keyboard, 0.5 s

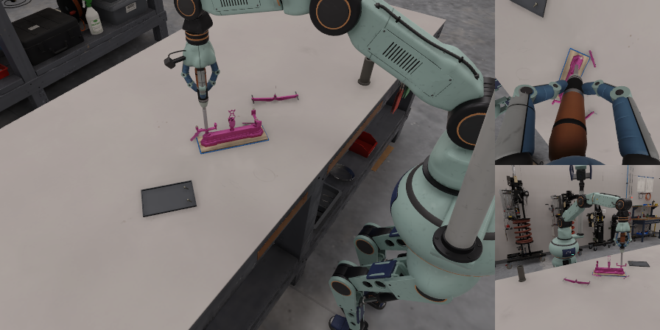R -134 625 893, -1 100 -3, -15 2 99, 22, tips 0 -25 144, 14 7 142, -14 7 142. Base. Camera 836, 0 73 69, 100 1 0

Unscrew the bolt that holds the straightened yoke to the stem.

> a4 s2 q48 x15
